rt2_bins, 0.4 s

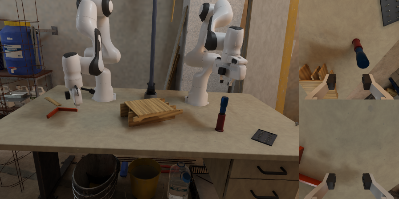R 449 -425 101, -2 4 -100, 88 48 0, 46. L 440 395 269, 0 -1 -100, 90 43 0, 46. Camera 1473 -35 515, -94 2 -33, 0 100 5

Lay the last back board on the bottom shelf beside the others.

0 84 68 121 126 126 77 107 128 128 128 128 128 128 110
